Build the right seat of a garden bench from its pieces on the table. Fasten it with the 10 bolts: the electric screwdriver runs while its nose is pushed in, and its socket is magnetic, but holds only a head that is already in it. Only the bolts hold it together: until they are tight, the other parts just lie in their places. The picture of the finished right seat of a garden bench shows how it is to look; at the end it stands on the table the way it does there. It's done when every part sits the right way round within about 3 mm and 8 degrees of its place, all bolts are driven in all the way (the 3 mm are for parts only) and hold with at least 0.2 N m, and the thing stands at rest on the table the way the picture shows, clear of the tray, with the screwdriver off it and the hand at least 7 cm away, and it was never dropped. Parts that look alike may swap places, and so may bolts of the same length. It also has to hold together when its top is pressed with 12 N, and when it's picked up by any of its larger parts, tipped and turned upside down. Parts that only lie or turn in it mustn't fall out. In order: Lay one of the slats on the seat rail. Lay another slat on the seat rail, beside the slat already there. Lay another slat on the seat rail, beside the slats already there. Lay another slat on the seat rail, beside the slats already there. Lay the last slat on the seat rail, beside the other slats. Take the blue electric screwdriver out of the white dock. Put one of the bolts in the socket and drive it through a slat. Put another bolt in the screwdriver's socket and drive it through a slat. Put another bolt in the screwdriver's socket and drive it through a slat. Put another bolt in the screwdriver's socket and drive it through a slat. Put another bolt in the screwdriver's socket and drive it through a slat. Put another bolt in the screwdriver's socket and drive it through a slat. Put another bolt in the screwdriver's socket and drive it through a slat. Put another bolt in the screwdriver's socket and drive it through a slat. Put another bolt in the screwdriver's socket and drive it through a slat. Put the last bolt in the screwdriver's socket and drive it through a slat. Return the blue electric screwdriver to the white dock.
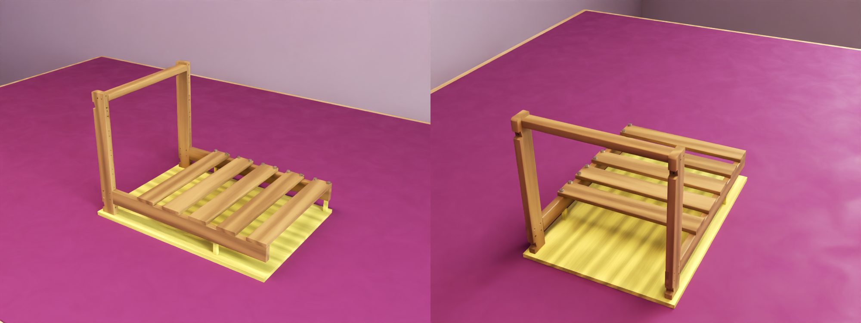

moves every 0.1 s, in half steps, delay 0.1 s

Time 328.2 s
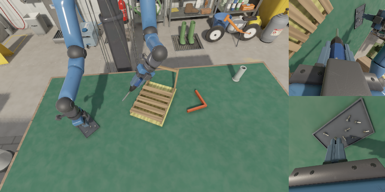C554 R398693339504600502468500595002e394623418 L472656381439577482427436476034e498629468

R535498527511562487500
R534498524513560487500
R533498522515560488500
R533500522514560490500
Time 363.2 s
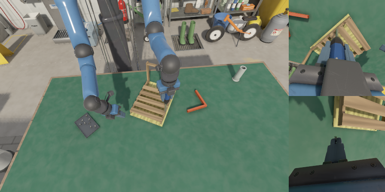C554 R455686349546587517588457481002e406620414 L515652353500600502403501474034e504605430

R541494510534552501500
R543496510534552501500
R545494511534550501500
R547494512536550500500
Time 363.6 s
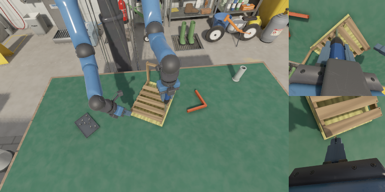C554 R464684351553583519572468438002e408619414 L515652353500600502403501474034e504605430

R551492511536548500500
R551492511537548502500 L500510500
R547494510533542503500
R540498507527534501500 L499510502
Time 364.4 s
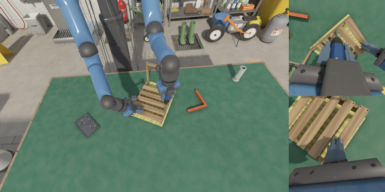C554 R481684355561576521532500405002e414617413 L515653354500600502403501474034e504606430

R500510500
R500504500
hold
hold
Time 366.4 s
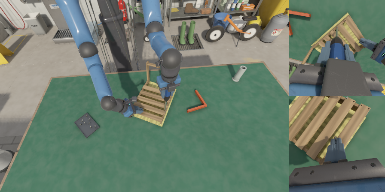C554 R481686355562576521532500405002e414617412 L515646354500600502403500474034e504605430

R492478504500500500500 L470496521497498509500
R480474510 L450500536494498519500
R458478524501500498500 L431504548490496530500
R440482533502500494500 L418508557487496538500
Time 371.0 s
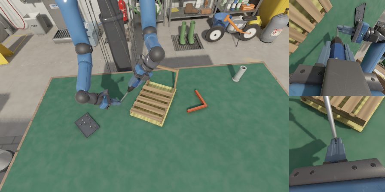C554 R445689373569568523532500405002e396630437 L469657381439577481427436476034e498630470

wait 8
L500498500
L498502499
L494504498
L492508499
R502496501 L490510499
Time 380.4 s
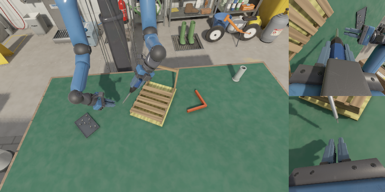C554 R435687369561575525523513404011e394629433 L474654377444581483423442475034e498628464

R440504471524532546500 L568454449510502465500
R441500474522534548500 L570460448510502463500
R441498476518534548500 L573466447508504463500
R439498473514536547500 L579474442506504462500
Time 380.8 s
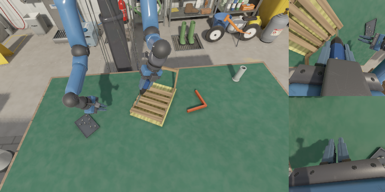C554 R422688362539587528492534406011e395626425 L488645366466594490411465473034e500619446

R441500474512536546500 L579484442508502465500
R441500474509536547500 L573492447511502468500
R439500475505538548500 L564498454511504474500
R437500474500538549500 L550502464508502484500
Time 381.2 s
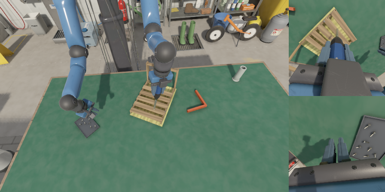C554 R409688357514594530454533418011e395623419 L505641354492600498404491473034e502606431

R435498474497536546500 L532508479503502491500
R433496473496534543500 L515514492
R443502476494526536500 L504514499
R460516480496516524500
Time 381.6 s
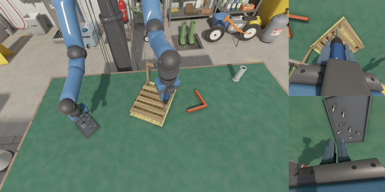C554 R394688350489595529425511435011e396620413 L513644348500600502403500475034e504600425

R476526490498508512500
R489526496
R497520501
R501508503498500499500
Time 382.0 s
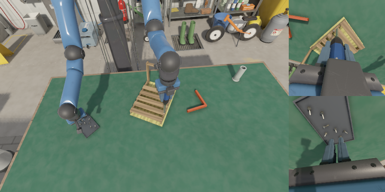C554 R388693348481594529419501441011e395617408 L513645348500600502403500475034e504600425

R501500503
hold
hold
hold
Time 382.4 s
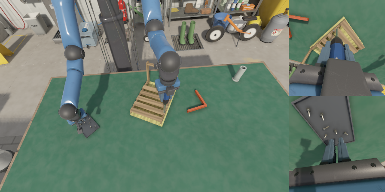C554 R388694348481594528419501441011e396617408 L513645348500600502403500475034e504600425

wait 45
R500500500500500500503 L499498502
R501506498 L499504502
R501514496499498502500 L499512504
R501520496499498502497 L499514504
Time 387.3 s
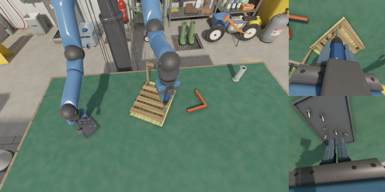C554 R388694348481594528419501441015e396616408 L513645348500600502403500475034e504600425

R500520500500498500500 L499510502
R497518501 L500506500
R497514501 L500506500
hold
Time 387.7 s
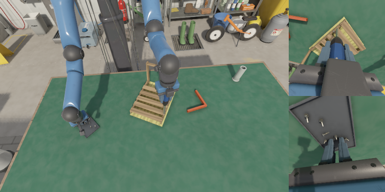C554 R388699347480594528420501440014e396615405 L513648348500600502403500475034e504601426

R499502502500500500497
R499500502
R499500502500500500497
hold
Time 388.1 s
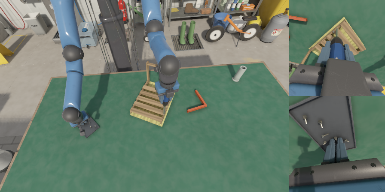C554 R388700347480594528420501440007e396614405 L513649348500600502403500475034e504601426

hold
R500500500495500496500
R501500498488500492500
R502502494476500483500
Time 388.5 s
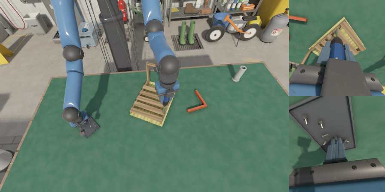C554 R388700347481594527420501440002e396615406 L513649348500600502403500475034e504601426

R503502491468500476500
R503502491470500477500
R503500491477500482500
R504502489485500489500
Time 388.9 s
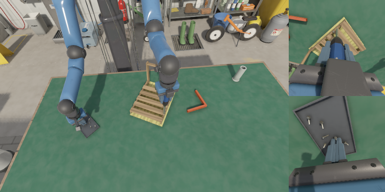C554 R389700345495600507420501440002e392623419 L513649348500600502403500475034e504601426

R506504489
R506508494
R506510496
R503508497
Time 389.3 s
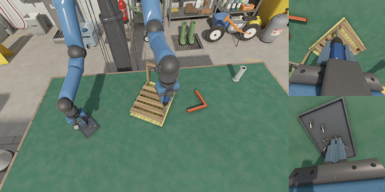C554 R390701343500600500420500440002e392624421 L513649348500600502403500475034e504601426

R503506497
R503496497
R503484497
R501474498
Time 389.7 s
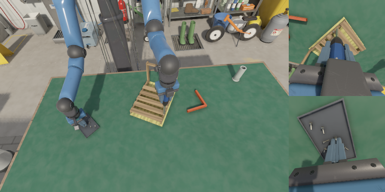C554 R390701343500600500420500440002e392624421 L513649349500600501403500475034e504601426

R499474502
R499484504
R499494502
hold
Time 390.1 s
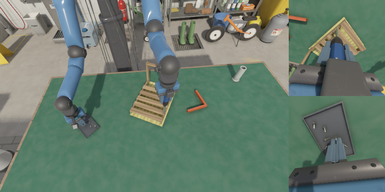C554 R390696342500600500420500440002e392625421 L513649348500600502403500475034e504601426

hold
hold
hold
R499498502
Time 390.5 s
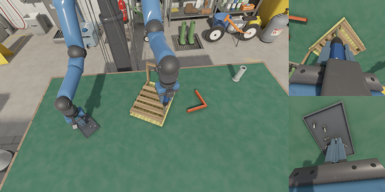C554 R390696342500600501420501440002e392625421 L513649348500600502403500475034e504601426

hold
hold
hold
hold
hold
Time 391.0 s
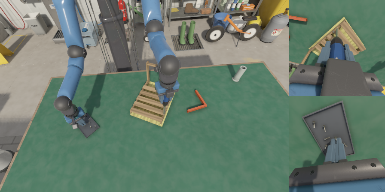C554 R390696342500600501420501440002e392625421 L513649348500600502403500475034e504601426

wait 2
R500492500 L500500500
R500482500 L500506500
R512482502501496498500 L500508500
R530486506501492496500 L502508501
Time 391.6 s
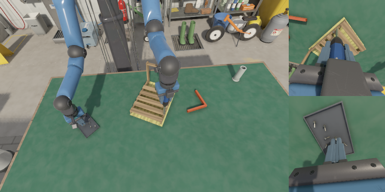C554 R390694342500600501420501440002e392625421 L513650348500600502403500475034e504601426

R556490510503484492500 L502508501
R578492514503476486500 L501510503
R594492515505466480500 L500512500499498497500
R601486513503460478500 L500514500
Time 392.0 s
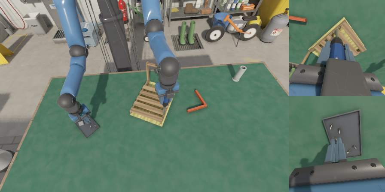C554 R402692344506600502428506431002e395625423 L513651348500600502403500475034e504601426

R604484512500458475500
R606486512499454470500
R606486511498452470500
R607488509496454469500 L502512501
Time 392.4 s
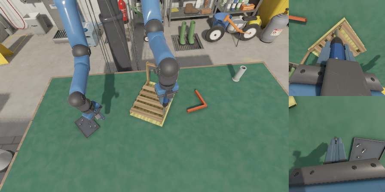C554 R424689348523597508456518412002e399625422 L513652348500600502403501474034e503601426

R609488509493454466500
R608486511491454465500
R607484513488458466500
R606484511486460468500
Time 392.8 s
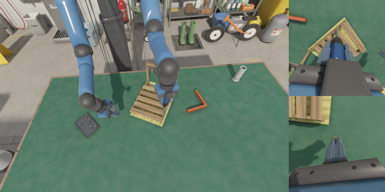C554 R448686350542589515494519402002e404622419 L513652348500600502403501474034e503601426

R604486512487464470500
R600484511488470473500 L502512501
R583490509489478477500
R561496506491486484500
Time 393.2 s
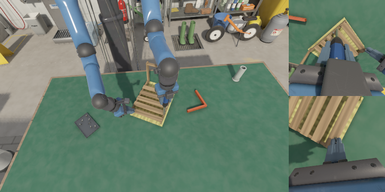C554 R471683354556580520524507403002e410619415 L513652348500600502403501474034e503601426

R537506504494492492500
R519512500
R509518499501500498500 L503512499
R504518499
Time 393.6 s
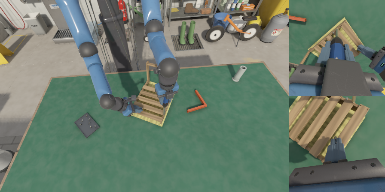C554 R480684355561577521532500405002e413617413 L513652348500600502403500474034e503601426

R501512498500500500500
hold
hold
hold
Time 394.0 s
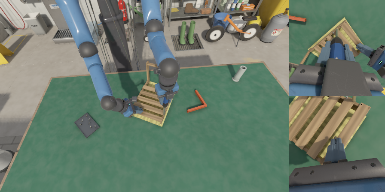C554 R480686355561576521532500405002e414617412 L513652348500600502403500474034e504601426

L500512500
hold
hold
hold
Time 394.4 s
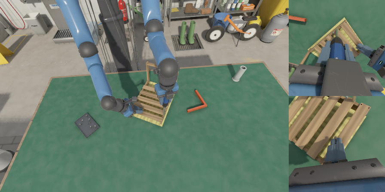C554 R480686355561576521532500405002e414617412 L513652348500600502403501474034e503601426

hold
hold
hold
L503512499
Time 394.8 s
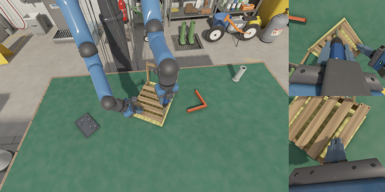C554 R480686355561576521532501405002e414617412 L513652348500600502403501474034e503601426

hold
hold
hold
hold
